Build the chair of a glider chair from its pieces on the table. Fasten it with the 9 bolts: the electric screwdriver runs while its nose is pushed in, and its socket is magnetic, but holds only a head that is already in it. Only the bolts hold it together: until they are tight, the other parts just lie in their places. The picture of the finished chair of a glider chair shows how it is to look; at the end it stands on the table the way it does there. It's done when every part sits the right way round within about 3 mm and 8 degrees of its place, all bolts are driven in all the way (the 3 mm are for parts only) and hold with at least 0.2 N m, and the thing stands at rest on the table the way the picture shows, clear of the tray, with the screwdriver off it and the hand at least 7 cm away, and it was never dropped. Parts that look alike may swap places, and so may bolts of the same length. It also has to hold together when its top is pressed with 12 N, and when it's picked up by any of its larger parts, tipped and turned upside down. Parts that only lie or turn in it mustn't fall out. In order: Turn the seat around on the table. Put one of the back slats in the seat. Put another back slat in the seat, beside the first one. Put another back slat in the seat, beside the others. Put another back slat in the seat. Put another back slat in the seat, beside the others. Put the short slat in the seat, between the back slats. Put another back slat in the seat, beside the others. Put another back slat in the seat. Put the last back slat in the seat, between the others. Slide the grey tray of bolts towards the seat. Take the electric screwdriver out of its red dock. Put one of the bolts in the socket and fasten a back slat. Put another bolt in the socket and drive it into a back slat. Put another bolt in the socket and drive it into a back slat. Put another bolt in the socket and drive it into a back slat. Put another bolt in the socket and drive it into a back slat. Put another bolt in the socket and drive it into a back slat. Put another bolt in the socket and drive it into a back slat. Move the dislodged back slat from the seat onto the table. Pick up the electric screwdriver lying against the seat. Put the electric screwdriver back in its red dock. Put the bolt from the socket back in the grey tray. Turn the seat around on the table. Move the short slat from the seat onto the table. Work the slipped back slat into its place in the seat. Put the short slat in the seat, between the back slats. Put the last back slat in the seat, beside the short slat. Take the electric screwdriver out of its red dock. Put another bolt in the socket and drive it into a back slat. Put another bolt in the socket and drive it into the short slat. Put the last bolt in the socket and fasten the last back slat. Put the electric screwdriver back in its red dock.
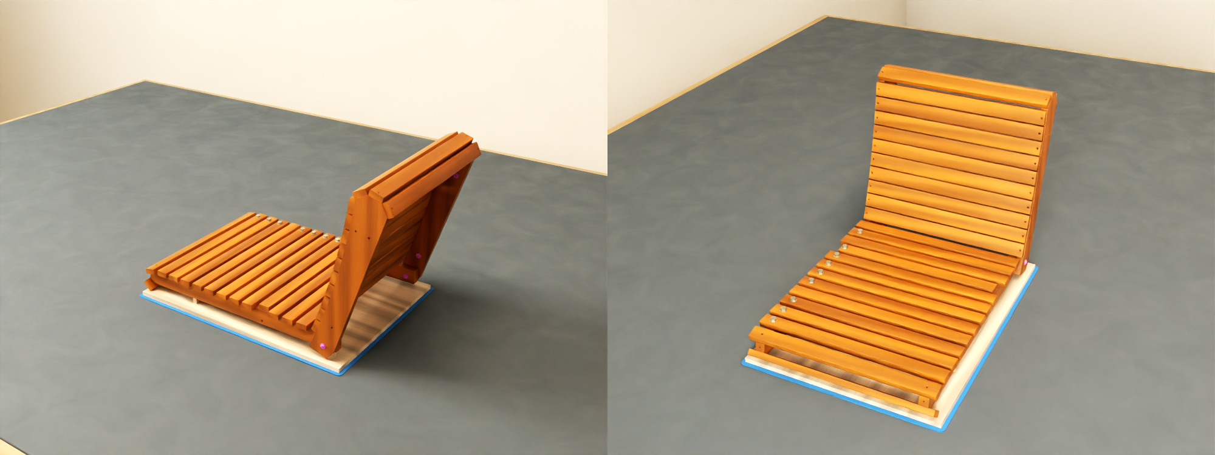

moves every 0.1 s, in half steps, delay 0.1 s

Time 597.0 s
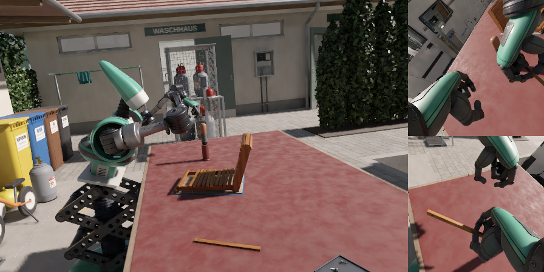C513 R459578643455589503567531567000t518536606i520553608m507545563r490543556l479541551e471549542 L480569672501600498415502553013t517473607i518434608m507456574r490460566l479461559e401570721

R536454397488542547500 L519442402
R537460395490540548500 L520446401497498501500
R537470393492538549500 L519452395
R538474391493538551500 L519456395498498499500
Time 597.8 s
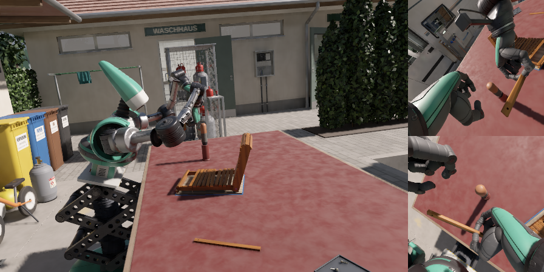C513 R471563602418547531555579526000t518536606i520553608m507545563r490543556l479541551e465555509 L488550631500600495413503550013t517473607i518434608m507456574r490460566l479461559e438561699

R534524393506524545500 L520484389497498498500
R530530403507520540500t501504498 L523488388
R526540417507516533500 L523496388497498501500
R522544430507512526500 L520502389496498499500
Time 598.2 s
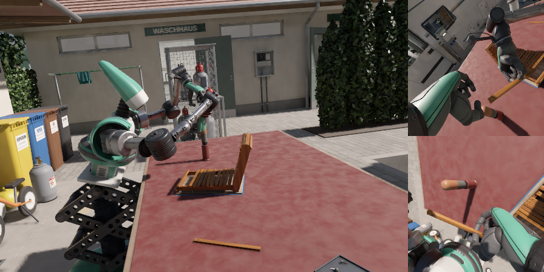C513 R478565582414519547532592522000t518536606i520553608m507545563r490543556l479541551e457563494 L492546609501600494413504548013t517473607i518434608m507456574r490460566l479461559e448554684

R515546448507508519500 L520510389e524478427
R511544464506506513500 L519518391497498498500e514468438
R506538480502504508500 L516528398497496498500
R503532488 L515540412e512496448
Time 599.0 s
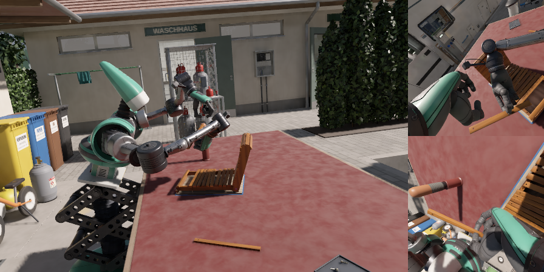C513 R482578569416502555518595524000t518536606i520553608m507545563r490543556l479541551e450571487 L499557571501600492411505546013t517473607i518434608m507456574r490460566l479461559e455549660

L501544491498498499500
L501534496
L498520499
hold
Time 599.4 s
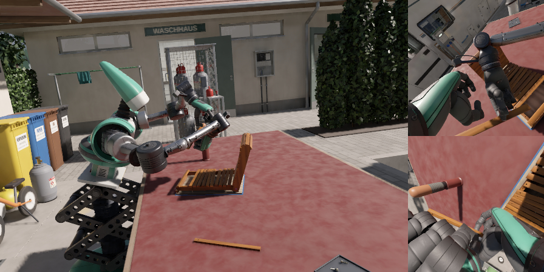C513 R482578569416502555518595524000t518536606i520553608m507545563r490543556l479541551e450571487 L499566568501600490411506545013t517473607i518434608m507456574r490460566l479461559e456554660

hold
L500498500
Rt501504498
hold
hold
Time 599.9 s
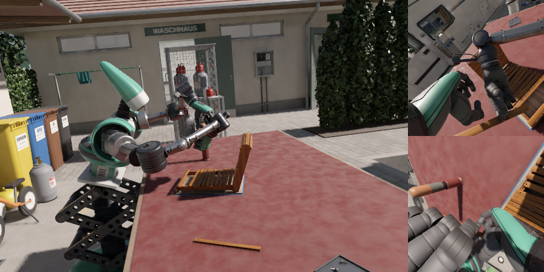C513 R482578569416502555518595524000t518536606i520553608m507545563r490543556l479541551e450571487 L499567568501600490411506545013t517473607i518434608m507456574r490460566l479461559e456555660

hold
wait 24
L493500503502500501500
L484500506504500501500
L472502510506498499500
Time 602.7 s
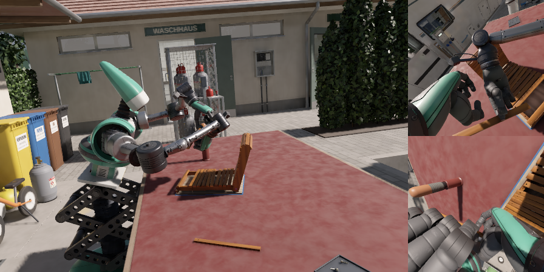C513 R482578569416502555518595524000t518536606i520553608m507545563r490543556l479541551e450571487 L499567569501600491411505545013t517473607i518434608m507456574r490460566l479461559e456555660

L463506516506498499500e495492518
L459510519506498499500
L460512517507498500500
L466524511506498502500
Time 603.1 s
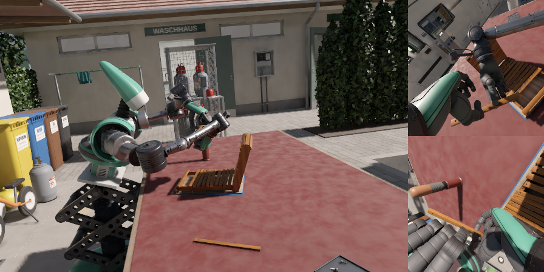C513 R482578569416502555518595524000t518536606i520553608m507545563r490543556l479541551e450570487 L492568572503600495410505544013t517473607i518434608m507456574r490460566l479461559e455554663

L476534508506498502500
L487534506
L493522503
L497512501502500501500
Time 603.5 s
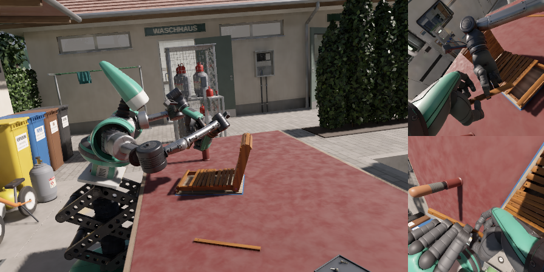C513 R482578569416502555518595524000t518536606i520553608m507545563r490543556l479541551e450570487 L487574573502600498410503543013t517473607i518434608m507456574r490460566l479461559e455556665

L500508500
hold
hold
Lt500499500i500501500
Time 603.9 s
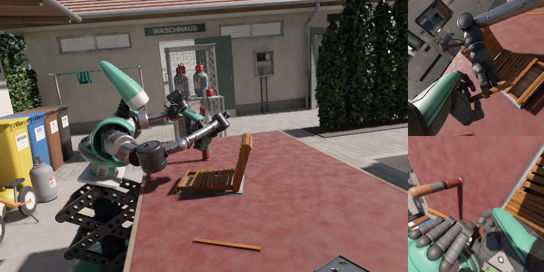C513 R482578569416502555518595524000t518536606i520553608m507545563r490543556l479541551e450570487 L487576573502600499410502543013t517473607i518434608m507456574r490460566l479461559e455557665

Lt500495500i500505500
hold
Li500505500
Li501505500
Lt501499500i501505500
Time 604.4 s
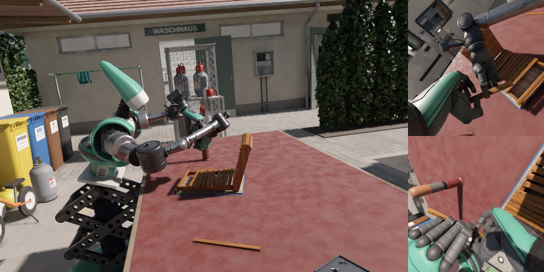C513 R482578569416502555518595524000t518536606i520553608m507545563r490543556l479541551e450570487 L487576574502600499410502543006t517468607i518438608m507456574r490460566l479461559e455557665

Lt501498500i501505500
Rt502504499 Lt500497500i500505500
Li501505500
Lt500499498i500502498
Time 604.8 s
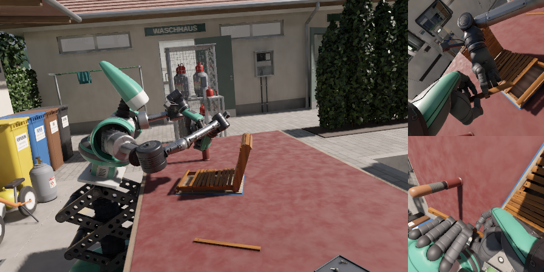C513 R482578569416502555518595524000t518536606i520553608m507545563r490543556l479541551e450570487 L487576574502600499410502543002t518467607i519443609m507456574r490460566l479461559e455557665

Rt501504498i500496498 Lt501497497i501503497m500500497r500500497l500499498
hold
Lt501495498i501505498m500500497r500500497l501500497
Lt500496498m500500497r500500497l500500498
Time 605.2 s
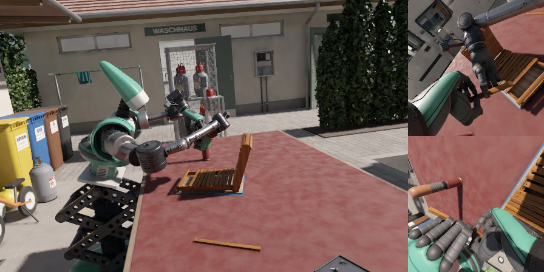C513 R482578569416502555518595524000t519536606i519552608m507545563r490543556l479541551e450570487 L487576574502600499410502543002t518467607i519443608m507456572r490460564l479460558e455557665

Lm500500497r500500497l500500498
Lm500500497l500499498
Lm500500497r500499498l500499498
hold
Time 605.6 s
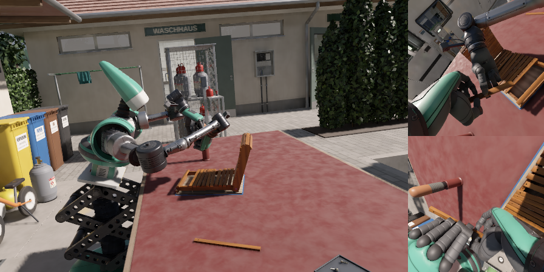C513 R482578569416502555518595524000t519536606i519552608m507545563r490543556l479541551e450570487 L487576574502600499410502543002t518467607i519444609m507456568r490460560l479460554e455557665

hold
hold
hold
hold
Rt500504498
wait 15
Lt501496498
Rt500503498i500497498
Rt500501499i500499499
Rt500499500i500501500
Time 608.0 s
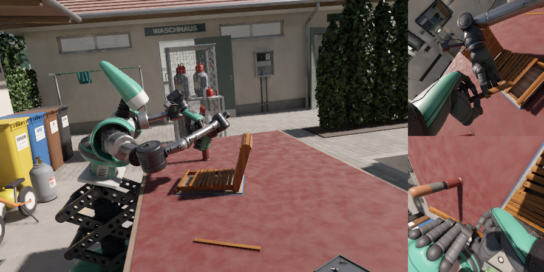C513 R482578569416502555518595524000t518536606i519552608m507545563r490543556l479541551e450570487 L487576574502600499410502543002t518467607i519444609m507456566r490459559l479459554e455557665

Rt500499500
Rt500498500i500502500
Rt500497501i500503500
Rt500494500i499508500m500500502r500499501l500499501
Rt499491501i498512500m500499506r500500503l500499504 Lt500496498
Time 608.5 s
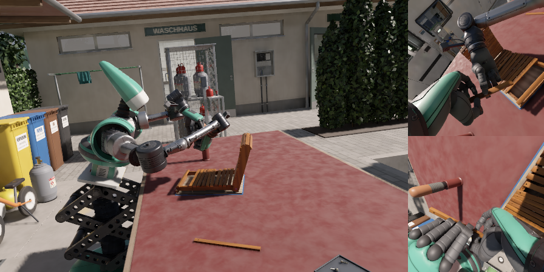C513 R482578569416502555518595524002t518533606i519555608m507545563r490543556l479541551e450570487 L487576574502600499410502543002t518467607i519444609m507456566r490459559l479459554e455557665

Rt499494501m500498507r500498506l500499503
Rt499499500m500499507r500499503l500499506
Rm499500506r500497504 Li501505497
R505500496r500498504l501499504
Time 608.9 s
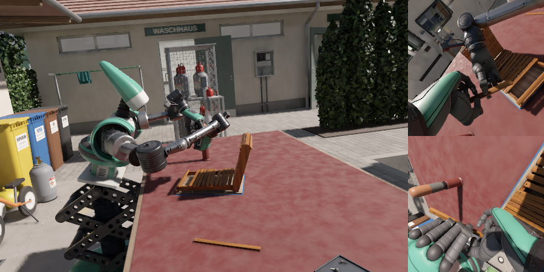C513 R482578569416502555518595524014t517526607i517567608m507543570r490541561l478540555e450570487 L487576574502600499410502543002t518467607i519444609m507456566r490459559l479459554e455557665

R513500492
R520498487m500500501 Li500505497
R526498486r500501501
R519498489r500501501
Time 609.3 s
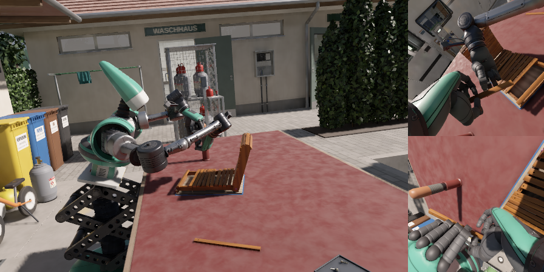C513 R484578568416502555518595524013t517527606i517567608m506543574r490539565l479539559e450570487 L487576573502600499410502543002t518467607i519444609m507456566r490459559l479459554e455557665

Rr500501501
hold
hold
hold
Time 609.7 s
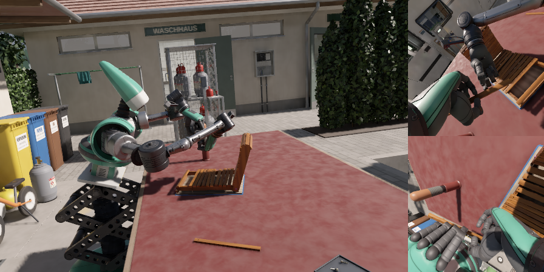C513 R486578566416502555518595524013t517528606i517567608m506543574r490540566l479539559e451570488 L487576573502600499410502543002t518467607i518444608m507456566r490459559l479459554e455557665

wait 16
Lt499496498
hold
hold
hold
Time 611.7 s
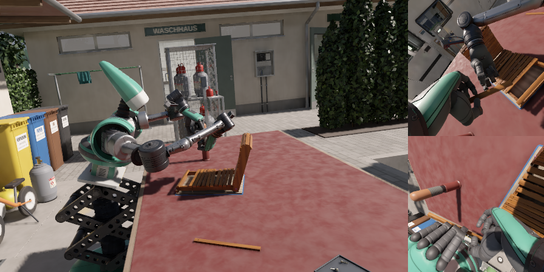C513 R486578566416502555518595524013t517528606i517567608m506543574r490540566l479539559e451570488 L487576573502600499410502543002t517467608i518444608m507456566r490459559l479459554e455557665

hold
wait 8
Lt501495498
hold
hold
